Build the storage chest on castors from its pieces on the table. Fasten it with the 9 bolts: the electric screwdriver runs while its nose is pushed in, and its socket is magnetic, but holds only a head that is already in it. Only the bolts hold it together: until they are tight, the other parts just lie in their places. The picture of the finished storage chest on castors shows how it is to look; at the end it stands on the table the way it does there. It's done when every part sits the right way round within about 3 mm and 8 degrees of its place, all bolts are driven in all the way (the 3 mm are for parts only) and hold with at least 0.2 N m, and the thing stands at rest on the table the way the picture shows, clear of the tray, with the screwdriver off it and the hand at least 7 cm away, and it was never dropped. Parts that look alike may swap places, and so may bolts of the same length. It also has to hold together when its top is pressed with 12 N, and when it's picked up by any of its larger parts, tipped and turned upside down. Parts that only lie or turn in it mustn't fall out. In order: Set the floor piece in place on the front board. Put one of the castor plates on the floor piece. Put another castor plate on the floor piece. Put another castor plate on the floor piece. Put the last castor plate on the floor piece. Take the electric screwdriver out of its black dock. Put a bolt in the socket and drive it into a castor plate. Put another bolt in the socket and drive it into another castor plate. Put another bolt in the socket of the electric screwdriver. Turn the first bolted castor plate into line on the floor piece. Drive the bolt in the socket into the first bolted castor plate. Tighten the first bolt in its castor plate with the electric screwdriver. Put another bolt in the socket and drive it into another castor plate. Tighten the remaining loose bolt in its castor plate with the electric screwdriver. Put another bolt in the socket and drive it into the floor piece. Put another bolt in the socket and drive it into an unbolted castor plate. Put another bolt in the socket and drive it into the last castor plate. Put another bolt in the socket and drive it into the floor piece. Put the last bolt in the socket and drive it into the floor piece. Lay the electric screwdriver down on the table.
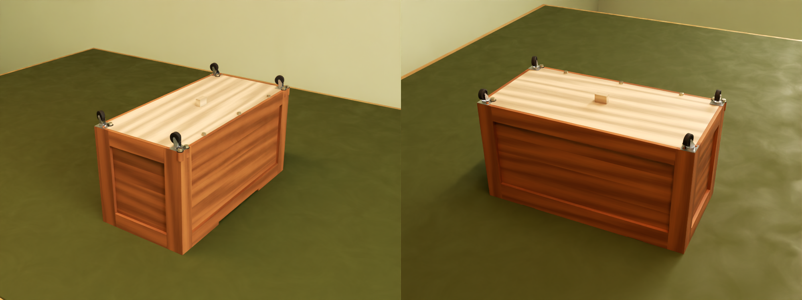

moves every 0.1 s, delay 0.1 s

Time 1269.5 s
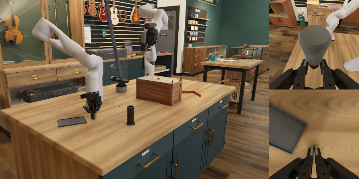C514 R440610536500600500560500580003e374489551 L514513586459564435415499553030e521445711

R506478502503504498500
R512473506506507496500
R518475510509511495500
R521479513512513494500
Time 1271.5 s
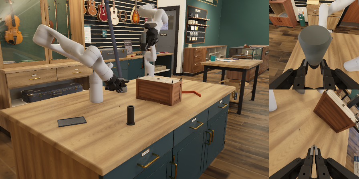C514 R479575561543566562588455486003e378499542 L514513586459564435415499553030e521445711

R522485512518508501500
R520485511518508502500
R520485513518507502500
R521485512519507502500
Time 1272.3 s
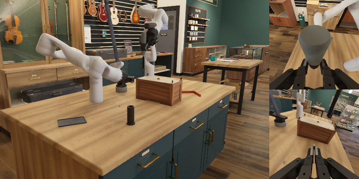C514 R497562572553531579585480451003e385511533 L514513586459564435415499553030e521445711

R522484515518504503500
R522484517516503503500
R520488520511502502500
R518493522507501501500
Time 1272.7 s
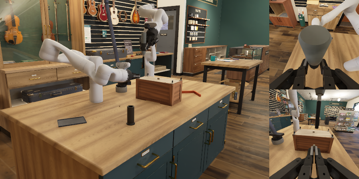C514 R506555578556514582583497444003e391516529 L514513586459564435415499553030e521445711

R512496517
R507498511
R502499505
R501500502
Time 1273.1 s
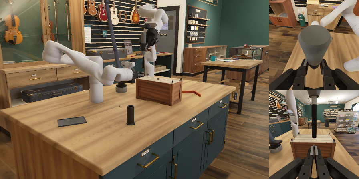C514 R511553585556511582583500444003e393517528 L514513586459564435415499553030e521445711

hold
hold
hold
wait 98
L500502500
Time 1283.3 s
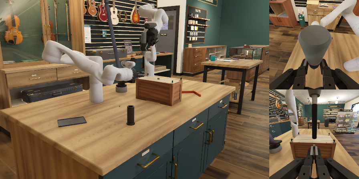C514 R511553585556511582582499443003e393517528 L514513586459564435415499553030e521445711

L500507501
L500511501
L500511500
L500508500
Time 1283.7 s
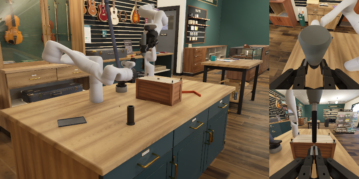C514 R511553585556511582582499443003e393517528 L514517586459564435415499553030e521445711

L500506500
hold
L501501500
hold
hold
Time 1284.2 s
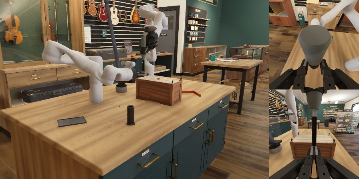C514 R511554585557511582582499443003e393517528 L514519586459564435415499553030e521445710

hold
L500500500
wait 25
L501501500
hold
hold
L500501500
hold
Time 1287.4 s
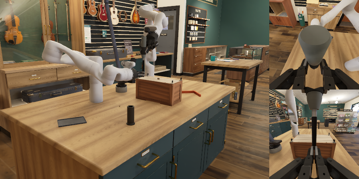C514 R511554585556511582582499443003e393517528 L514519586459564435415499553030e521445710

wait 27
L500502500
L500503500
L500504500
L500505499
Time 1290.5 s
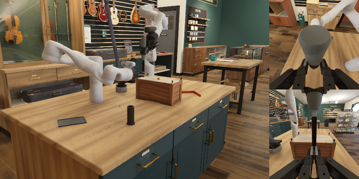C514 R511554585556511582582499443003e393517528 L514519586459564435415499553030e521445710

L500506499
L500506499
L499506500
hold
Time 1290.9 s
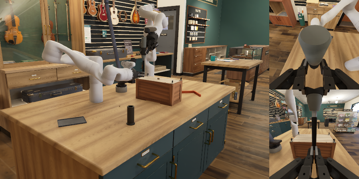C514 R511554585557512582582499443003e393517528 L514520586459564435415498553030e521445710

R500497501501499499500
hold
L500503499
L500502500
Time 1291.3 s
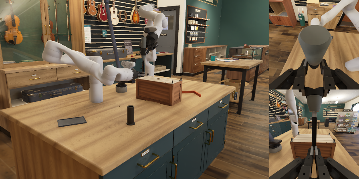C514 R511554585556511582583499444003e393517528 L514520586459564435415499553030e521445710

L500500500
L500499500
L500499499
hold
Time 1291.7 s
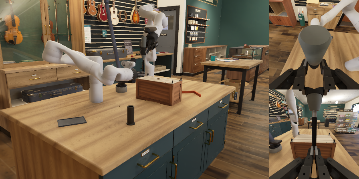C514 R511553585556511582583499444003e393517528 L514519586459564435415498553030e521445710

hold
hold
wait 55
R500500500500500500503
L501500500
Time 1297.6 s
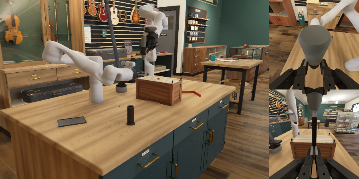C514 R511554585556511582583499444003e393517528 L514519586459564435415498553030e521445710

hold
hold
R498500497 L500496500
R495500493 L501493501
